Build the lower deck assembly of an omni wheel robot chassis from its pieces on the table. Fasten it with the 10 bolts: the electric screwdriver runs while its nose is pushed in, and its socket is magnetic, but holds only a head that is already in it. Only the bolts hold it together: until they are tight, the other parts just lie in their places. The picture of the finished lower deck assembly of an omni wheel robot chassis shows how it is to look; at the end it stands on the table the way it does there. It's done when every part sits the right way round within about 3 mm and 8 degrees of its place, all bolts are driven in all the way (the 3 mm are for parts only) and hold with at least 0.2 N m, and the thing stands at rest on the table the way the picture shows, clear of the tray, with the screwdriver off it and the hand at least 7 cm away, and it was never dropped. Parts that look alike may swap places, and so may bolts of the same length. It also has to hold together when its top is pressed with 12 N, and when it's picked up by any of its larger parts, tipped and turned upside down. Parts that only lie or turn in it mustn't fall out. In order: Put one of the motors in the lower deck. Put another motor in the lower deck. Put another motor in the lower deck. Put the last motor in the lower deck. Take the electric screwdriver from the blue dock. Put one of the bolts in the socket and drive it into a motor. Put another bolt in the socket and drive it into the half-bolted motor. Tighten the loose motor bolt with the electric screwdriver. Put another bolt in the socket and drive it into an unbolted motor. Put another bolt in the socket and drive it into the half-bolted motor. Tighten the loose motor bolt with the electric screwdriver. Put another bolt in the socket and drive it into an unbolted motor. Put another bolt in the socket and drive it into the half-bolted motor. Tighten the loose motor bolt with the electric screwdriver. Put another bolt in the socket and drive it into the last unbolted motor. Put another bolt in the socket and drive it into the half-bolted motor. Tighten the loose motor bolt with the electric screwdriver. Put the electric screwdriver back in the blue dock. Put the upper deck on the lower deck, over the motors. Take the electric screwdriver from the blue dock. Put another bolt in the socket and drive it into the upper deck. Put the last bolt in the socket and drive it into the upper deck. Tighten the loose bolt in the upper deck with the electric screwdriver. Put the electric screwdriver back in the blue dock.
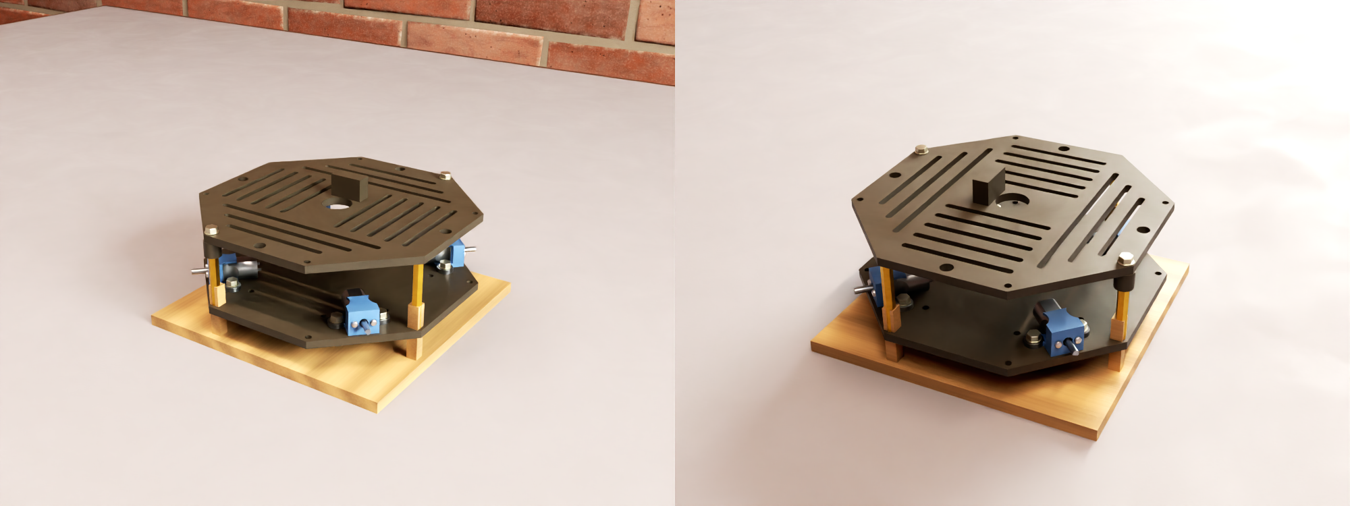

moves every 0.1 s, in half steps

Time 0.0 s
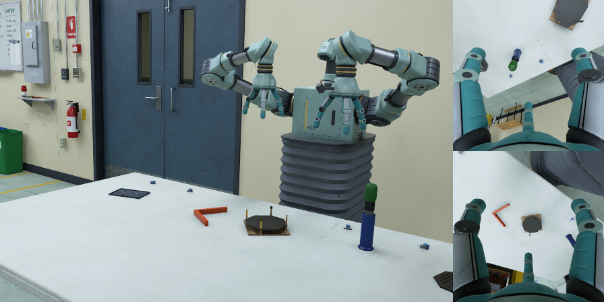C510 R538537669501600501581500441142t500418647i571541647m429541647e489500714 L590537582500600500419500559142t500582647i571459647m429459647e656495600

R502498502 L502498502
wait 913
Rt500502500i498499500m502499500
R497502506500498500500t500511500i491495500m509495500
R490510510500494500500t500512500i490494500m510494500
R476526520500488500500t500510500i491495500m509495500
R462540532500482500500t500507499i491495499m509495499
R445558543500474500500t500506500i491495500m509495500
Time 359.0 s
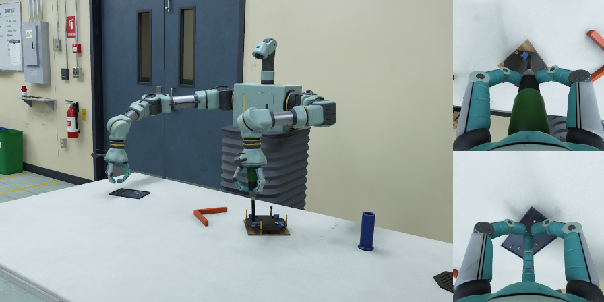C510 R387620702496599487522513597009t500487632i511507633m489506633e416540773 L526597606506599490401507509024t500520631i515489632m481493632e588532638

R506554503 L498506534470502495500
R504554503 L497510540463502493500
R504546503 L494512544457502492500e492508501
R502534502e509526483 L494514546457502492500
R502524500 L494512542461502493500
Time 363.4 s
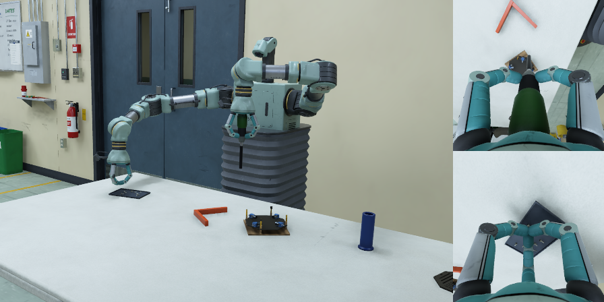C510 R392619700501599485529514595000t500492632i507504632m493504633e416541774 L516557639499600499500501600024t500520631i515489632m481492632e588500644

R608466457486544463500
R616472452485548459500
R621474447486550455500
R622474443488548453500
R624476443491548450500 L502496502
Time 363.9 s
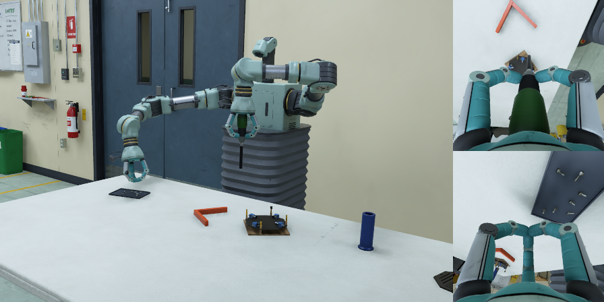C510 R414614690520594472561510579000t500492632i507504632m493504633e416543775 L516557639499600499500501600024t500520631i515489632m481492632e588500644

R624478443493546448500
R624478445496546446500
R624478445497544447500
R625478448500544445500
R625480448502542443500
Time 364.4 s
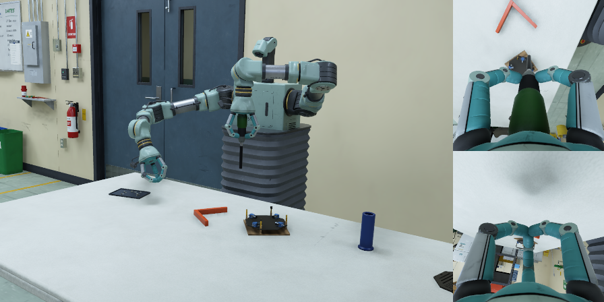C510 R439610678541582460582486556000t500492632i507504632m493504633e418551772 L516557639499600499500501600024t500520631i515489632m481492632e588500644

R626480446504540442500
R624480443507538440500
R622480443509536441500
R622480443511532439500
R622478443511530439500
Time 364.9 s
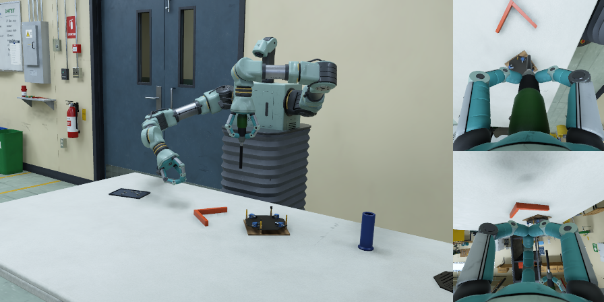C510 R463606666559564451581451533000t500492632i507504632m493504633e423562766 L516557639499600499500501600024t500520631i515489632m481492632e588500644

R624478445513528437500
R623478447515526438500
R625480450518524436500
R623482449518520436500
R623482447520518435500
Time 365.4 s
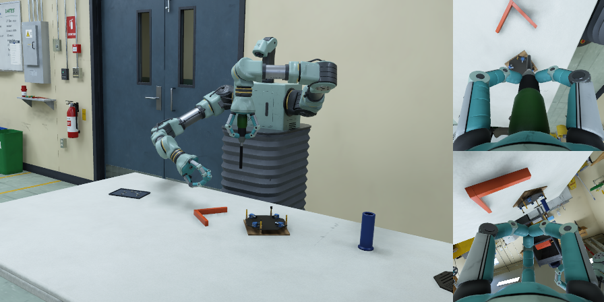C510 R488602655572541445556418513000t500492632i507504632m493504633e433574757 L516557639499600499500501600024t500520631i515489632m481492632e588500644

R622484445520514435500
R619484447522512437500
R610484453521510443500
R596484463517508450500
R572484472513506464500
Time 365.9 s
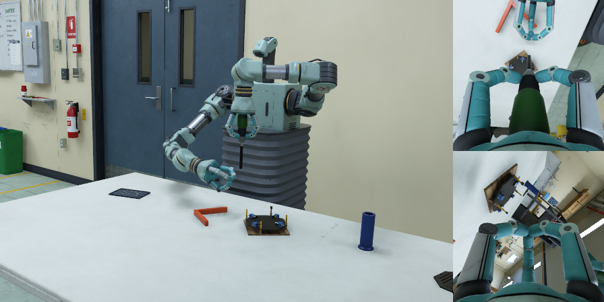C510 R511598644580517443519402497000t500492632i507504632m493504633e448586747 L516557639499600499500501600024t500520631i515489632m481492632e588500644

R548488484509504475500
R526490492
hold
hold
hold
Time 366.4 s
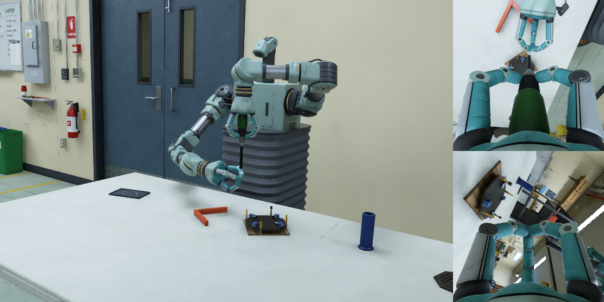C510 R517597642581511442508401493000t500492632i507504632m493504633e453589745 L516557639499600499500501600024t500520631i515489632m481492632e588500644

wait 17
Li480512482
hold
hold
Li480513482
hold
hold
hold
hold
hold
hold
hold
L501498504500496500500
L501506508500486500500
L500514512500474500500
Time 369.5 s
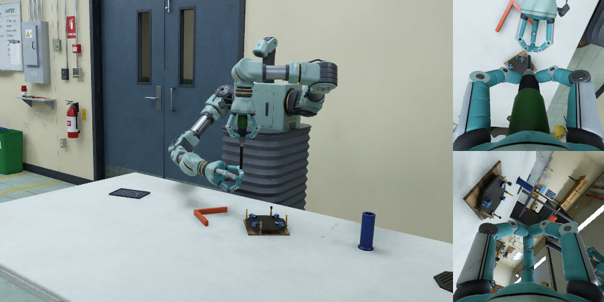C510 R517597642581511442508401493000t500492632i507504632m493504633e453589745 L516558639499600499496501600024t500520631i515489632m481492632e588500644

L501524516500460500500
L501530518500454500500
L501530518500452502500
L501524514498462502500
L500516512500476502500
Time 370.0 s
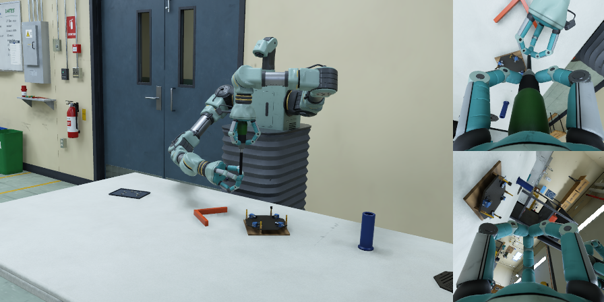C510 R517597642581511442508401493000t500492632i507504632m493504633e453589745 L517564642498600499468501595024t500520631i515489632m481492632e588504642

L501510508500488500500
L499506506
L500504502
L500502502
L502500502500496500500
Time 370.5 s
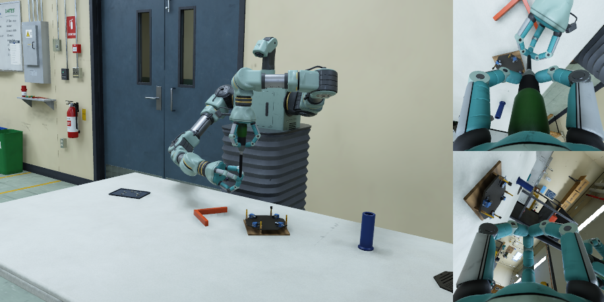C510 R517597642581511442508401493000t500492633i507504632m493504633e453589745 L516566642499600499465501594024t500520631i515489632m481492632e588506642

L503500505500488500500
L501498504500484500500
L501498506498486500500
L499498506498498500500
L497498506500516500500
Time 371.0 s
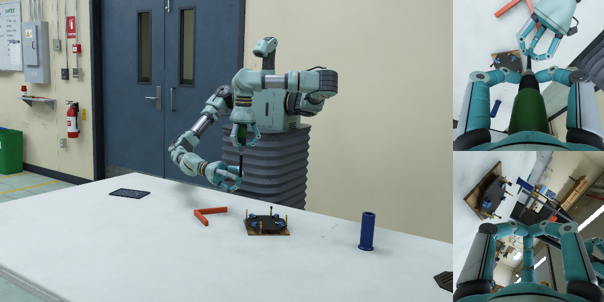C510 R517597642581511442508401493000t500492633i507504632m493503633e453589745 L517566642498600498459501591024t500520631i515489632m481492632e588506642

Rm505498496 L497500504500526500500e492508499
L500500502500528500500
L500500500500516500500
Rt500504498 L502500502500498500500
Ri496498497 L502498502500488500500
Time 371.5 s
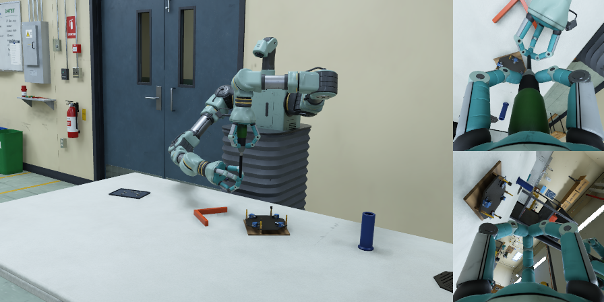C510 R517597642581511442508401493000t500492632i507503632m493503632e453589745 L516566642498600499470501595024t500520631i515489632m481492632e588507642

Rm505498497 L501494504500488500500
L501484504
L501470504
L499456504500498500500
R499500504500500500500 L499448504
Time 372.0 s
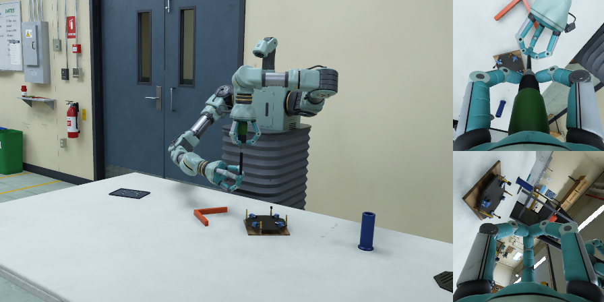C510 R517597642581511442508401493000t500493632i507504632m494503632e453589745 L517562642498600499465501594024t500520631i515489632m481492632e588505642

L499454504
Rt500504497i495497496m506497496 L499470504
hold
hold
Ri496497497
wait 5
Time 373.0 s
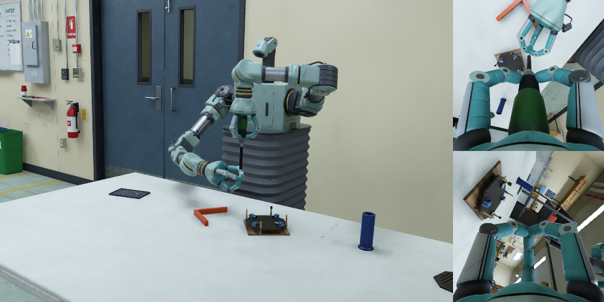C510 R517597642581511442508401493000t500493632i506504631m494504632e453589745 L517558642498600499465501594024t500520631i515489632m481492632e588502643

R500496502
hold
hold
hold
hold
hold
Lm523510483
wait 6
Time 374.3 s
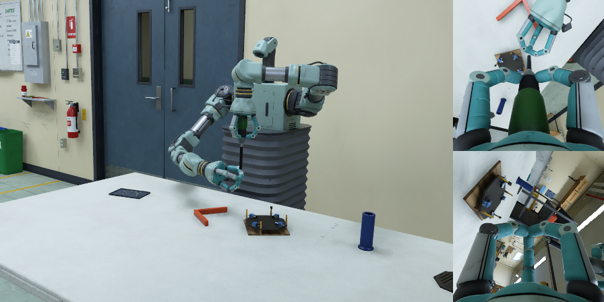C510 R517597642581511442508401493000t500493632i506504631m494504632e453589745 L517558642498600499465501594024t500520631i515489632m481492632e588502643

hold
hold
hold
hold
hold
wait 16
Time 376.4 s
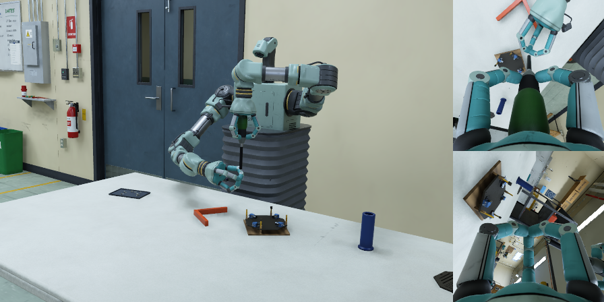C510 R517597642581511442508401493000t500493632i506504631m494504632e453589745 L517558642498600499465501594024t500520631i515489632m481492632e588502643

hold
hold
hold
hold
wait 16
Li480512483
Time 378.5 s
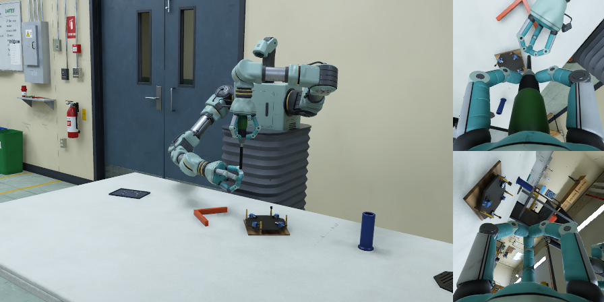C510 R517597642581511442508401493000t500493632i506504631m494504632e453589745 L517558642498600499465501594024t500520631i515489632m481492632e588502643

hold
hold
hold
hold
hold
Li480512482
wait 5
Rt500503498m504497497 L502496500
Rt500500499i499499499m501499498 L507502495500498500500
Rt500496500i503502501m496502500 L518512481500494500500
Rt500494500i505503501m494503500 L531526461500488498500
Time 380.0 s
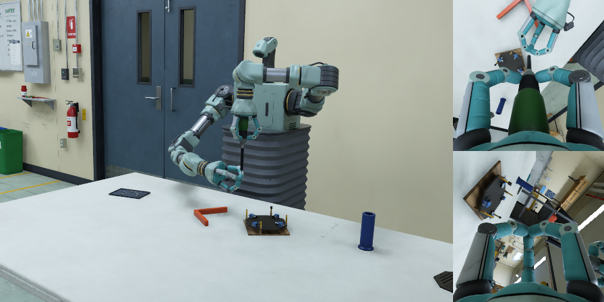C510 R517597642581511442508401493002t500490632i507504632m492504632e453589745 L518560641499600499463501593024t500520631i515489632m481492632e589503643

R497498506m495503501 L548540440502484498500
R490498508504500501500 L559552421502480498500
R475500516509502504500 L567560411502478498500
R454504528517502509500 L570564405502476498500
R429506542526504513500 L572566403502476498500
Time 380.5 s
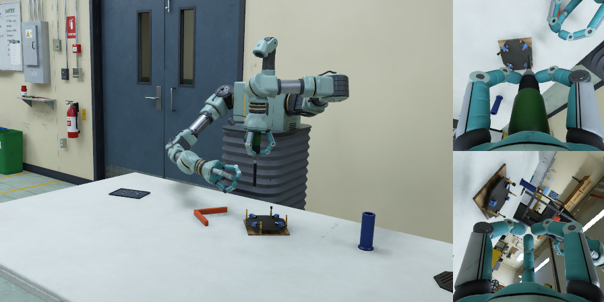C510 R513598644580516442511401487010t500487632i511507632m488507633e450587747 L530571624500600501451499587024t500520631i515489632m481492632e598510641

R406510556534504516500 L572566403500474498500
R393510564540506517500 L572566405501474496500
R386510567541508520500 L569568409501476496500
R384512566543508520500 L564566418501478496500
R383512564543510520500 L552564436500484498500
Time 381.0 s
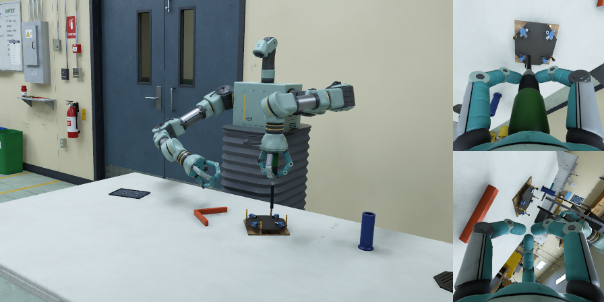C510 R491602656574541446521410461010t500487632i511507632m488507633e433573756 L543585605502600503437499578024t500520631i515489632m481492632e603518640

R382514566543510522500 L538554456500488498500
R382514568543512522500 L523540476
R382514570542514524500 L510526490
R379514572540514524500
R378514569540516524500
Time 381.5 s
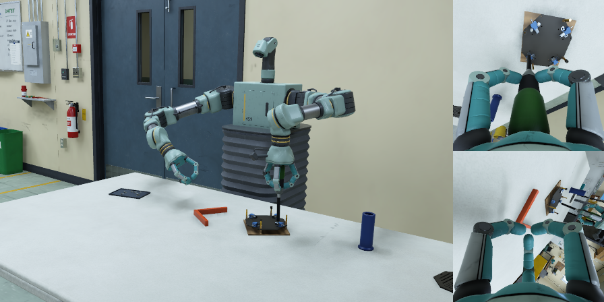C510 R468606669561565455529429436010t500487632i511507632m488507633e422557764 L547593600502600503434499575024t500520631i515489632m481492632e604523639

R380516568538516523500
R382516566538518525500
R385516564538520525500
R385516564538520527500
R386518567536520527500
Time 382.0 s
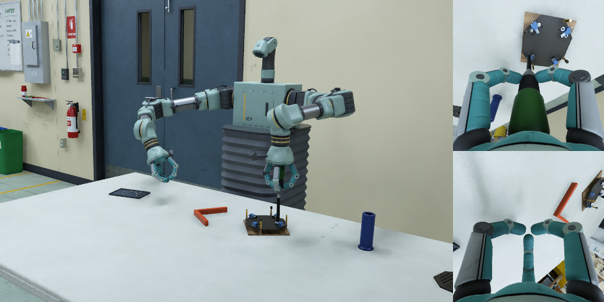C510 R446610681546583467529451418010t500487632i511507632m488507633e418546770 L547593600502600503434499575024t500520631i515489632m481492632e604523639

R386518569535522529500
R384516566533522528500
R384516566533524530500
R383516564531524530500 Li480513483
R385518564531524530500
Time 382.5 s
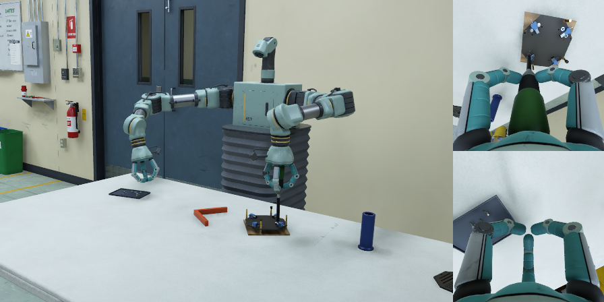C510 R420615695522596484521479405010t500487632i511507632m488507633e416539773 L547593600502600503434499575024t500520631i515489632m481492632e604523639

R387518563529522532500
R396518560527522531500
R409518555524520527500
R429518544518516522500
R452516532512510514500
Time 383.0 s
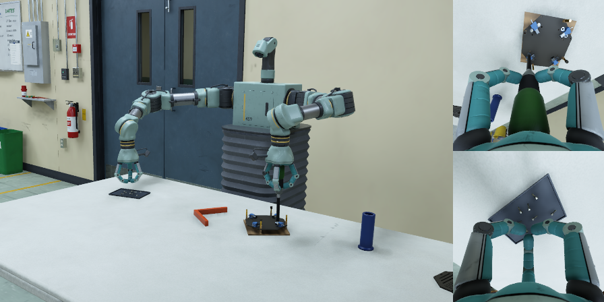C510 R401619706504600498510498401010t500487632i511507632m488507633e416536773 L547593600502600503434499575024t500520631i515489632m481492632e604523639

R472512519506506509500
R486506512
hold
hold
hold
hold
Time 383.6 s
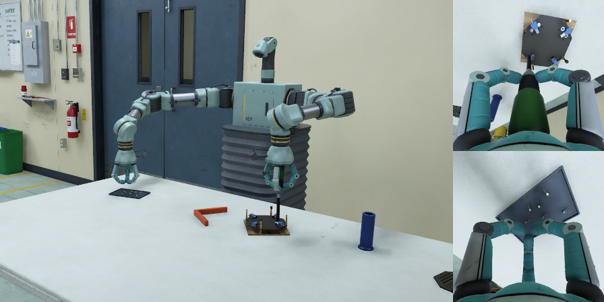C510 R398620708501600500508500400010t500487632i511507632m488507633e416536772 L547593600502600503434499575024t500520631i515489632m481492632e604523639

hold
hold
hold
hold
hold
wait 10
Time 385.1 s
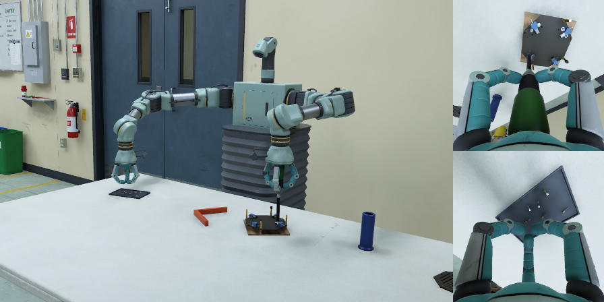C510 R398620708501600500508500400010t500487632i511507632m488507633e416536772 L547593600502600503434499575024t500520631i515489632m481492632e604523639

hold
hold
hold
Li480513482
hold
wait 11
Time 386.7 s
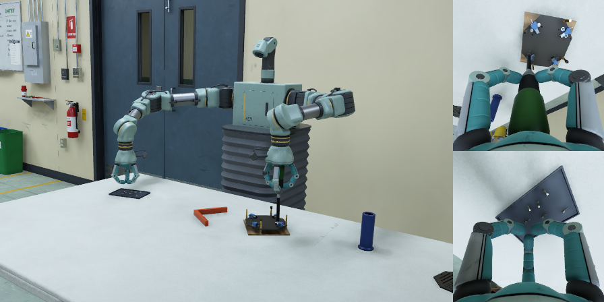C510 R398620708501600500508500400010t500487632i511507632m488507633e416536772 L547593600502600503434499575024t500520631i515489632m481492632e604523639

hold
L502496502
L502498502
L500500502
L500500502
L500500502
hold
